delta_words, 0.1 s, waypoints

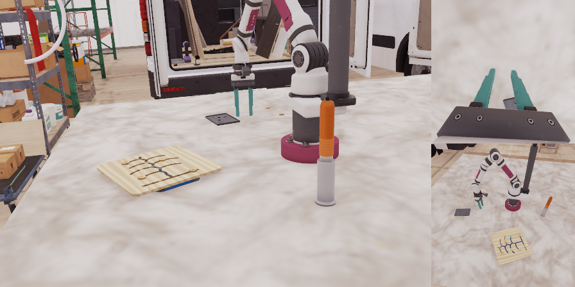R 80 374 1491, -1 100 -9, -100 -1 1, 36. Camera 443, -2 31 95, 100 6 0

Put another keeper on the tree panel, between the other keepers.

R right 33 down 4 away 44 tipaway 6 cw 6 tipright 1
